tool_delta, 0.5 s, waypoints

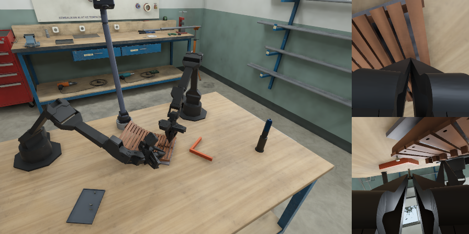R -33 674 716, 71 40 58, -59 -12 80, 6. L -6 703 840, -12 97 -23, 88 0 -48, 0. Camera 751, 2 54 84, 100 -4 0

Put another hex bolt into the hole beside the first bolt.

R505498503500499498495 L500500500500500500500
